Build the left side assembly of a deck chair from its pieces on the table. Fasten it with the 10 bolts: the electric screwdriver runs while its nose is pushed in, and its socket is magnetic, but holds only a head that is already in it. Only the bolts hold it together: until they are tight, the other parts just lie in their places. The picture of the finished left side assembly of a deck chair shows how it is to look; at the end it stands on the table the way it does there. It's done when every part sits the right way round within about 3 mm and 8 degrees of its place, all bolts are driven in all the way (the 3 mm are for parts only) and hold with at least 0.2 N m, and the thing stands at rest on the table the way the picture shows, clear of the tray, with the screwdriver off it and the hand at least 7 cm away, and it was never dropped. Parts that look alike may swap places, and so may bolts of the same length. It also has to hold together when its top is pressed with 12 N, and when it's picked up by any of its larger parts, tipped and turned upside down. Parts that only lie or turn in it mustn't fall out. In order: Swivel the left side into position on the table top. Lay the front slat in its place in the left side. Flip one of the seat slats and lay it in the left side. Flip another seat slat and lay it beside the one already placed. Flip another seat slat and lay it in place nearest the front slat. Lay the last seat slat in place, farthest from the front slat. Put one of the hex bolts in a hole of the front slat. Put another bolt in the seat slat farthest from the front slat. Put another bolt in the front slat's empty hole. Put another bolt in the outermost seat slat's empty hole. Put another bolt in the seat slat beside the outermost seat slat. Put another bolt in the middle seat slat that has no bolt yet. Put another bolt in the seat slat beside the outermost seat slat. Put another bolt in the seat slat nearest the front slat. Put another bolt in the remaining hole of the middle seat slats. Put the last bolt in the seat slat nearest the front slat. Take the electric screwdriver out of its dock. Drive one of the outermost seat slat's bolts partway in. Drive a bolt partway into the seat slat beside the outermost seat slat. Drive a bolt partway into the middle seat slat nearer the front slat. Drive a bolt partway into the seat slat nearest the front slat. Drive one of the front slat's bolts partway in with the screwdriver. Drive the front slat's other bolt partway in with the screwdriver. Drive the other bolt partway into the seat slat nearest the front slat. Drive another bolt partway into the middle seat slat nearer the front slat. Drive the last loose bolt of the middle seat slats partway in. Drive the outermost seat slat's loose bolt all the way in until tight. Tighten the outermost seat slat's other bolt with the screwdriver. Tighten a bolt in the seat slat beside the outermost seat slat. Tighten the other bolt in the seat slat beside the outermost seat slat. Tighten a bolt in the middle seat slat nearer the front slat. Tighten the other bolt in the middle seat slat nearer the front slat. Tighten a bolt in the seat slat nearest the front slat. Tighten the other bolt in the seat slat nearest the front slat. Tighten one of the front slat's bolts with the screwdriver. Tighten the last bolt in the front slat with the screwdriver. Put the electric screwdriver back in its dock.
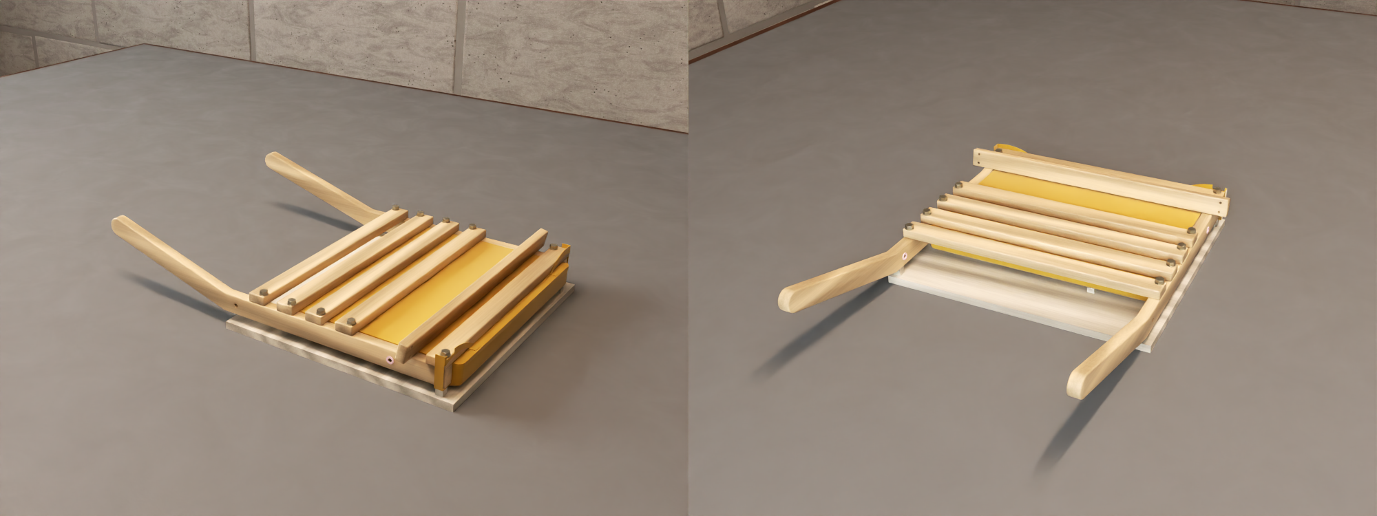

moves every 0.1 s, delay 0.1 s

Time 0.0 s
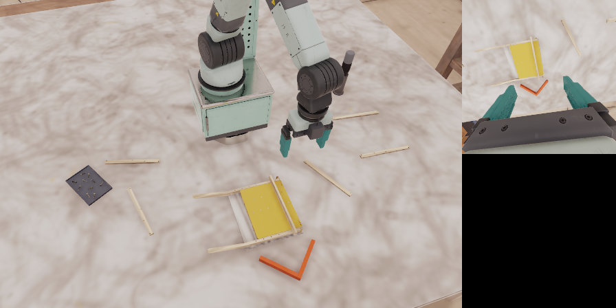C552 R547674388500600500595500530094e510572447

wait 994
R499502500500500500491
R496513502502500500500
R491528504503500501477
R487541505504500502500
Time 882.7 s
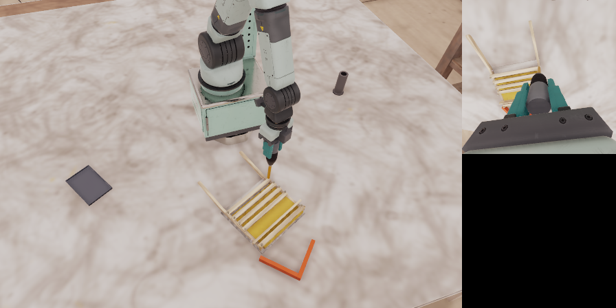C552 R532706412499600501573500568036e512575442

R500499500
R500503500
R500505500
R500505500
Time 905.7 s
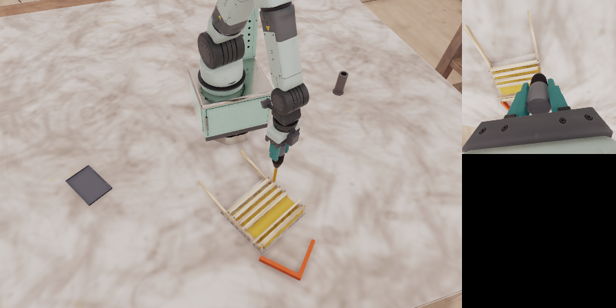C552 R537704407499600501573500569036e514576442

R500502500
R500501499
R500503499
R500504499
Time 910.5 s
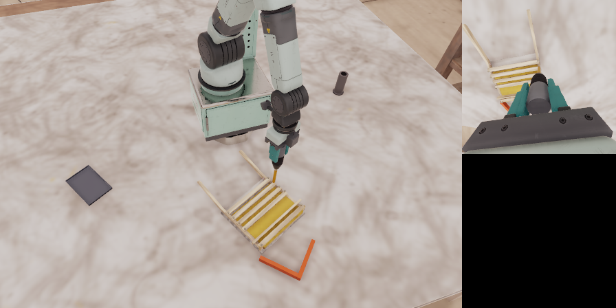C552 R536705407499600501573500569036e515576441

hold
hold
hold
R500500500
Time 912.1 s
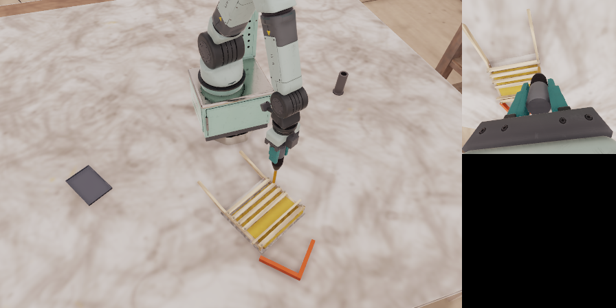C552 R536707407499600501573500569036e515577440

R500497500
R499496500
hold
R500499500
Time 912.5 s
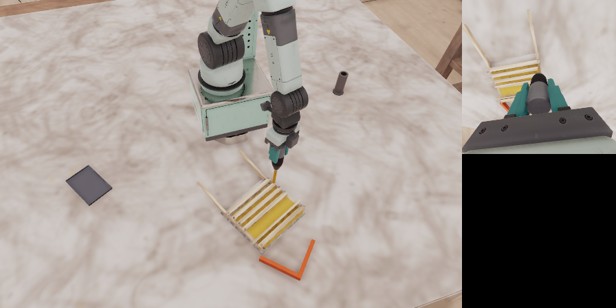C552 R536706407499600501573500569036e515576440

R501503500
R501506500
hold
R500501500
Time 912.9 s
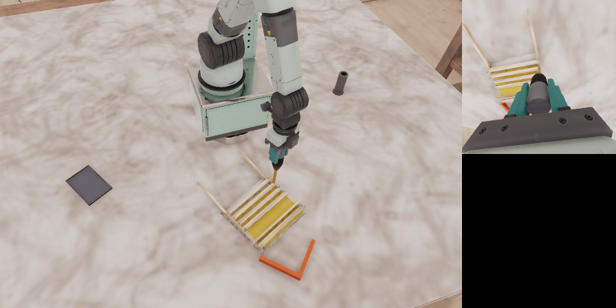C552 R537707407499600501573500569036e516577440

R499498500
R499496500
hold
R500499500
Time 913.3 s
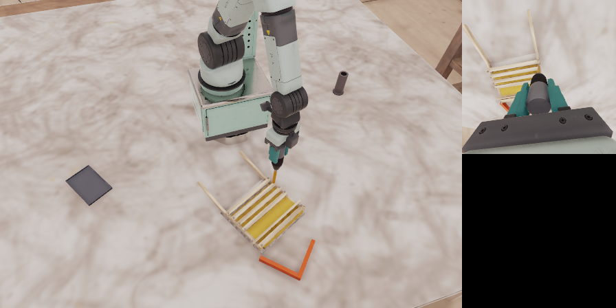C552 R536706407499600501573500569036e515577440

R500503500
R500506501
hold
R500502501
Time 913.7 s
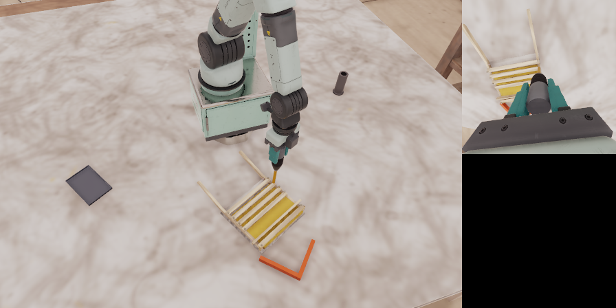C552 R536707407499600501573500569036e515577440

R500498500
R499496500
hold
R500500500
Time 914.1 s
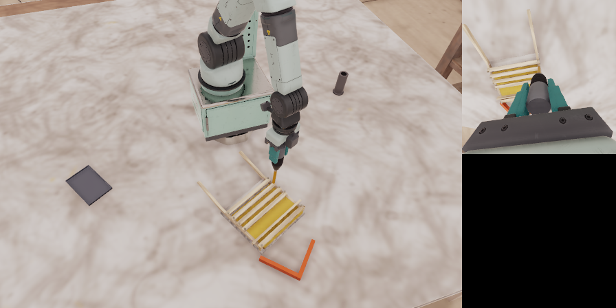C552 R536706407499600501572500569036e515577440

R501504500
R501506501
R500505501
R500502500
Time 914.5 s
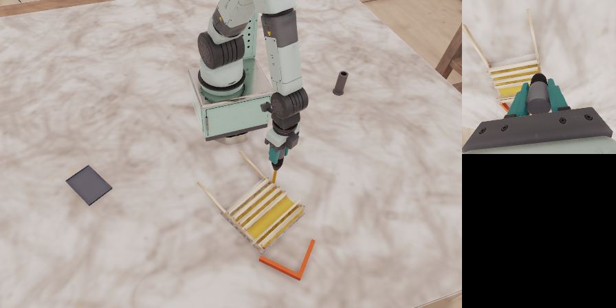C552 R536707407499600501572500569036e516577439

R500498500
R500496500
hold
hold
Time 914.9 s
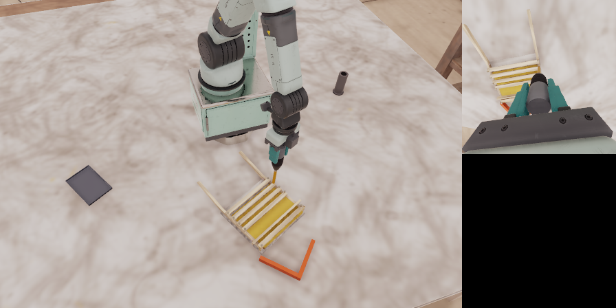C552 R536706407499600501572500569036e515577440

hold
hold
hold
hold
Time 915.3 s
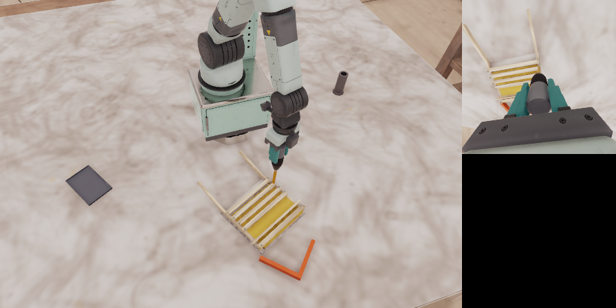C552 R536706407499600501573500569036e515577440

hold
hold
hold
R500500500
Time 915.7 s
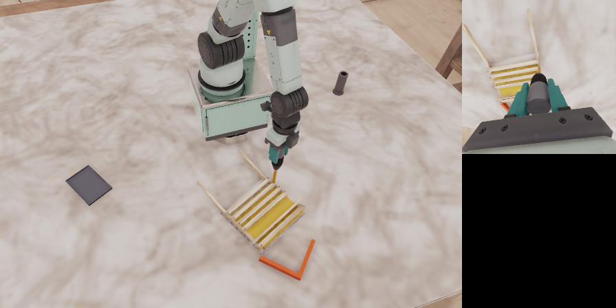C552 R536706407499600501573500569036e515577440

R500502501
R500505501
R500505501
hold
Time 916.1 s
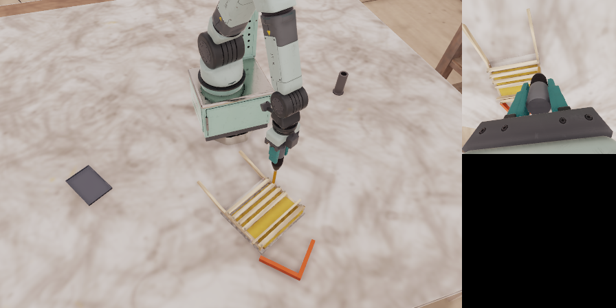C552 R536707407499600501573500569036e515577440

R499500501
R499497501
R499497501
hold
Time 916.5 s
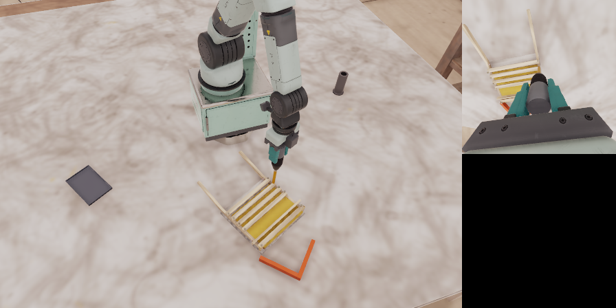C552 R536706407499600501573500569036e515577440

R500502500
R501505500
R501505501
R500503501
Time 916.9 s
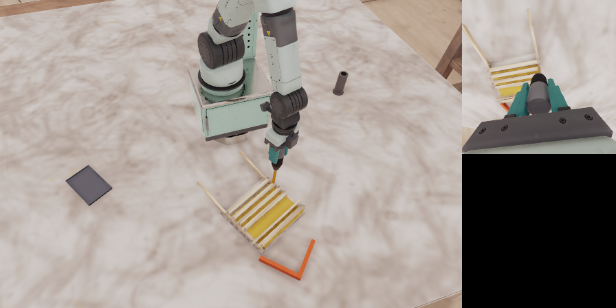C552 R536707407499600501573500569036e515577440

R500499500
R500496500
R500497500
hold
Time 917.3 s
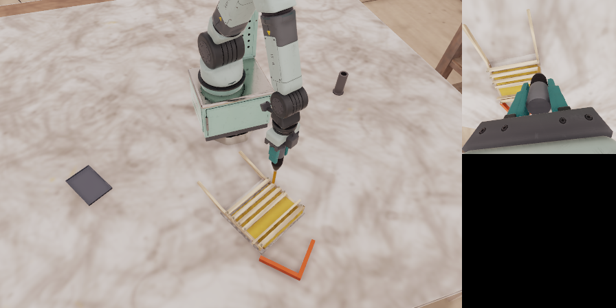C552 R536707407499600501572500569036e515577440

R500501500
R500505500
R500506501
R500503501
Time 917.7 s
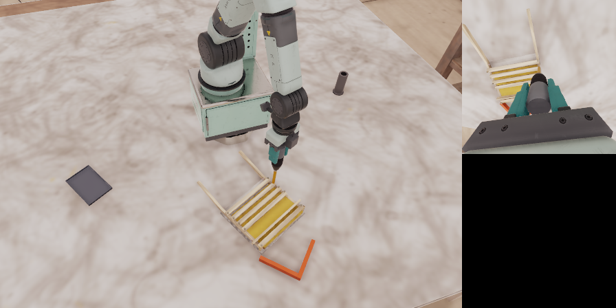C552 R536707407499600501573500569036e515577440

R500499501
R500496500
hold
hold
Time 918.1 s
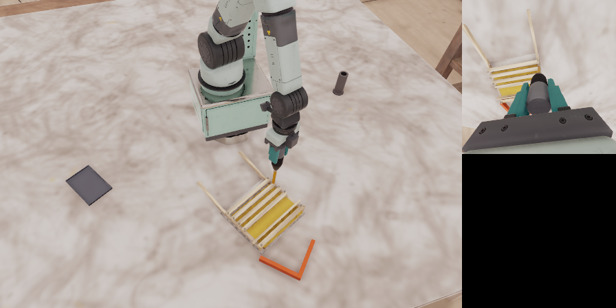C552 R536707407499600501572500569036e515577440

hold
hold
hold
hold
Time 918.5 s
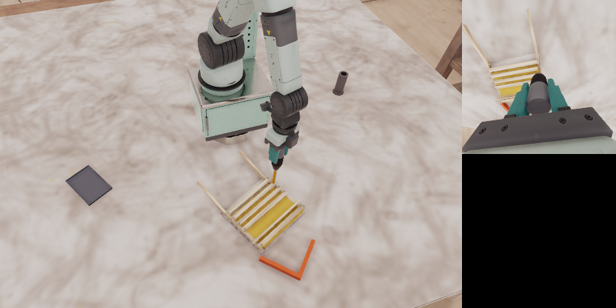C552 R536706407499600501573500569036e515577440

hold
hold
hold
hold
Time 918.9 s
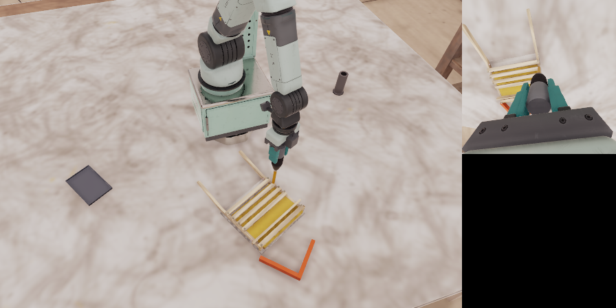C552 R536706407499600501573500569036e515577440

hold
hold
hold
hold
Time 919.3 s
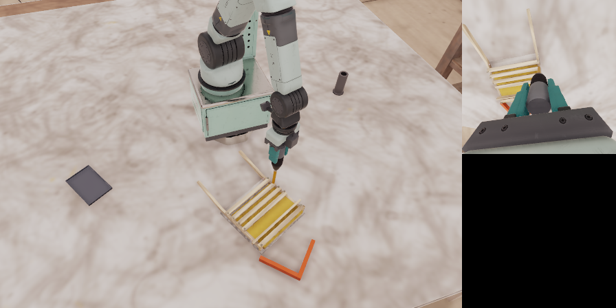C552 R536706407499600501573500569036e515577440

hold
hold
hold
hold
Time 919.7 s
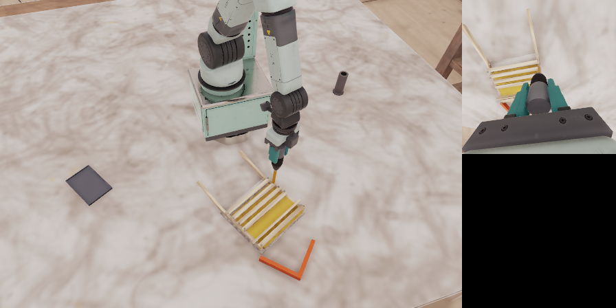C552 R536706407499600501573500569036e515577440

hold
hold
hold
hold
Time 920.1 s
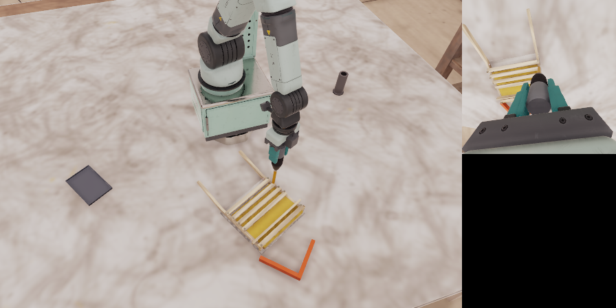C552 R536706407499600501573500569036e515577440

hold
R500499500
R499498500
R501497498502500501500
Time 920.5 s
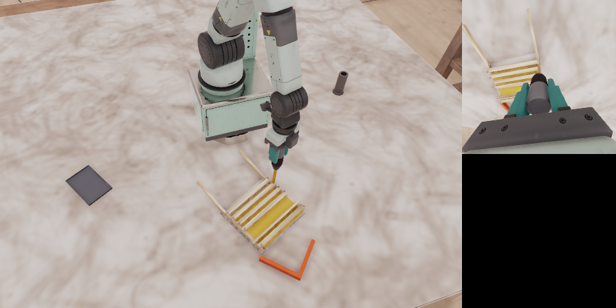C552 R536706407499600501573500569036e515577440

R504497495504500503500
R507498492506500505500
R509499491507501507500
R509499491507500506500
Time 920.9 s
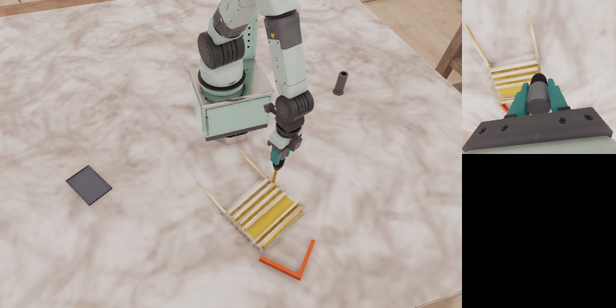C552 R538706404493599508573499569036e519580436

R507499492507500505500
R506500493506500505500
R507501493506500506500
R507502493506500506500
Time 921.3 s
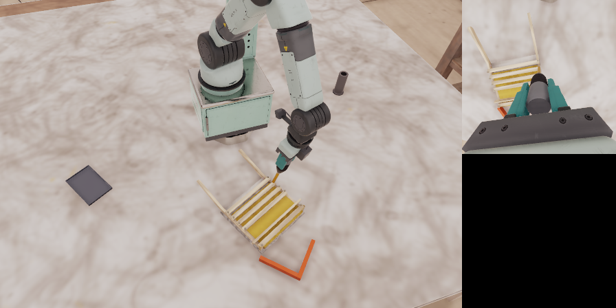C552 R541706401485597517573499569036e523584432

R507503492506500506500
R507503492506500505500
R507502493506500505500
R505501495504500504500
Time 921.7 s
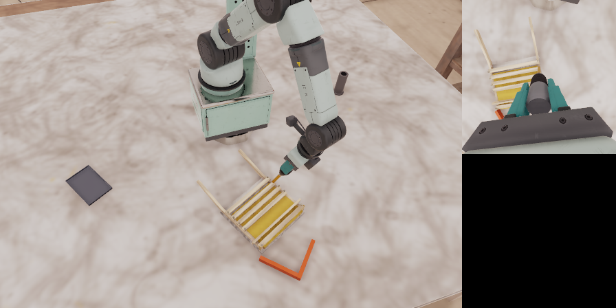C552 R544708398477594526573499568036e528591426

hold
R500496499499500500500
R500490500498500499500
R498488501495500496500
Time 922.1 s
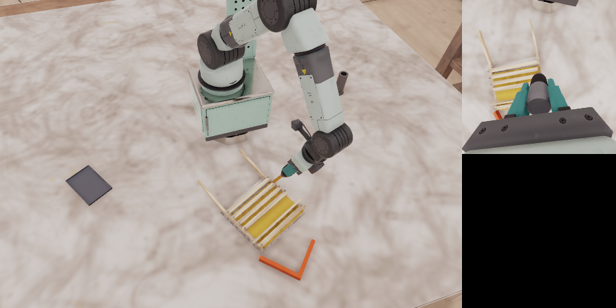C552 R546708397474592529573499568036e530593424

R496489503491500492500
R495491505488500490500
R494492507488501489500
R494493507489501489500
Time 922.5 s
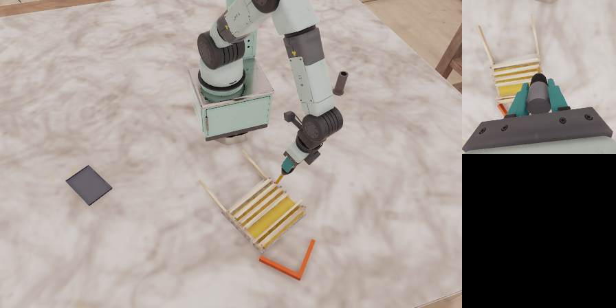C552 R544703398487598515573500568036e521582434

R494495506489500490500
R496497504492500493500
R498498502
hold
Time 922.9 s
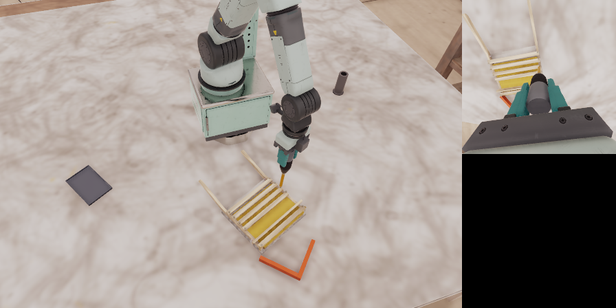C552 R542702400499600501573500568036e516577440

hold
hold
hold
hold
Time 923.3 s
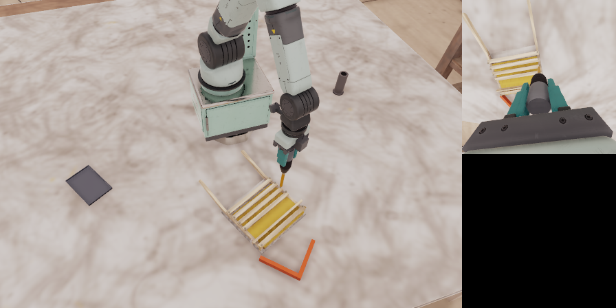C552 R542702401499600501574499568036e516577440

hold
hold
hold
hold
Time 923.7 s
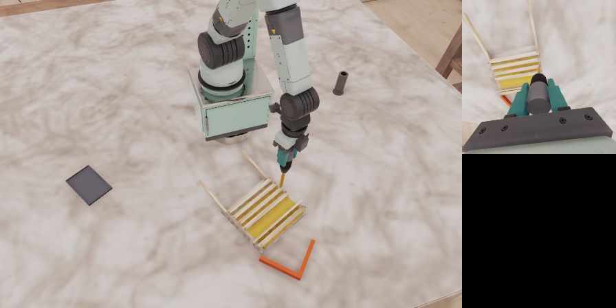C552 R542702401499600501574499568036e516577440

hold
hold
hold
hold
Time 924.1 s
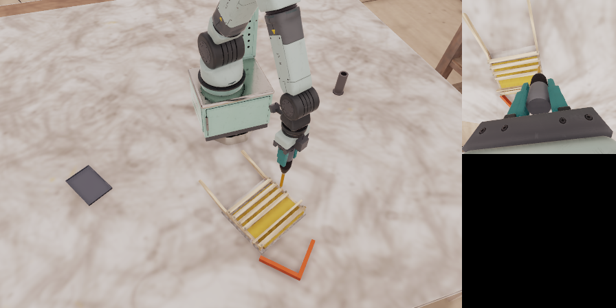C552 R542702401499600501574499568036e516577440

hold
hold
hold
hold
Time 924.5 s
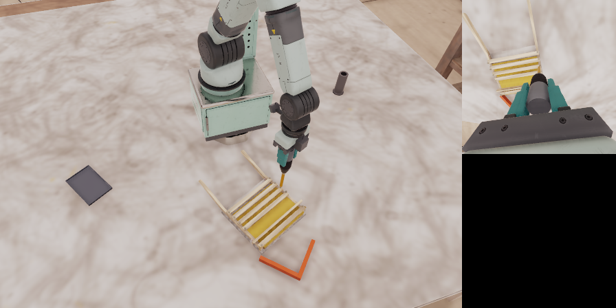C552 R542702401499600501574499568036e516577440

hold
hold
hold
hold
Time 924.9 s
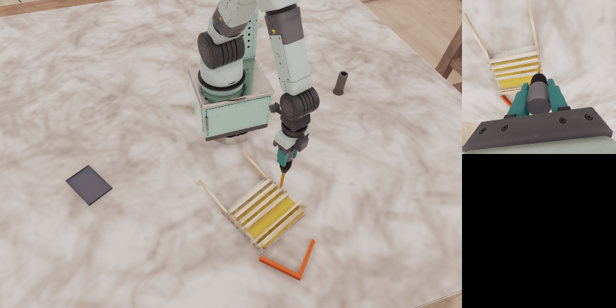C552 R542702401499600501574499568036e516577440

hold
hold
hold
hold
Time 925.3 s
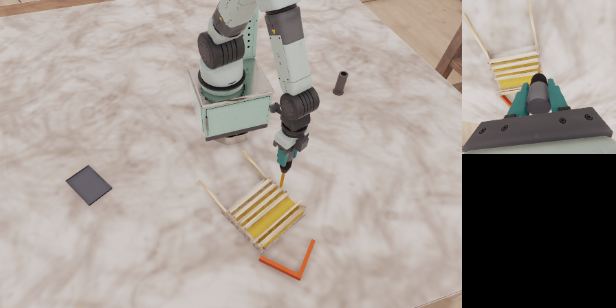C552 R542702401499600501574499568036e516577440

hold
hold
hold
hold
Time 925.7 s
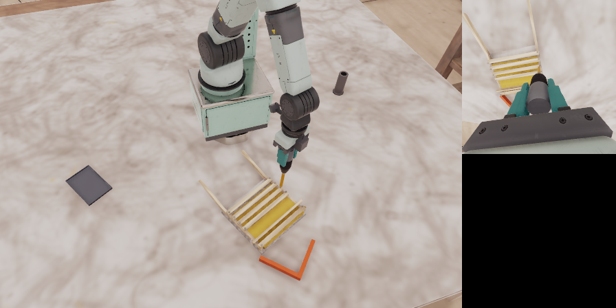C552 R542702401499600501574499568036e516577440

hold
hold
hold
hold
